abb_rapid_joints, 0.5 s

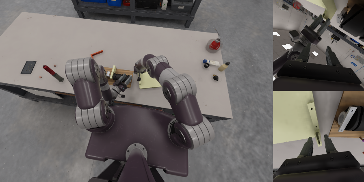R joints -31 67 33 46 -19 15 33, 544 75 73, 32 8 -94, -26 97 0, 40. L joints 19 55 84 54 -45 -100 11, 432 151 163, 90 -43 -1, 40 85 -35, 52. Torso joints 827. Base. Camera 1 11 919, 39 6 -92, 16 -99 0
T_ROB_R: MoveAbsJ [-30.7,66.7,33.5,46.0,-19.3,15.4,33.5], vmax, fine, tool0;
T_ROB_R: g_MoveTo 39.6;
T_ROB_L: MoveAbsJ [18.7,55.3,84.4,54.0,-44.9,-99.9,10.5], vmax, fine, tool0;
T_ROB_L: g_MoveTo 51.9;
Set_torso [826.6];
Set_base [0.0,0.0,0.0];

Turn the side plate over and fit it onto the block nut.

T_ROB_R: MoveAbsJ [-30.3,76.6,28.0,39.7,-16.9,16.8,30.6], vmax, fine, tool0;
T_ROB_L: MoveAbsJ [18.8,55.3,84.4,53.9,-44.9,-99.9,10.5], vmax, fine, tool0;
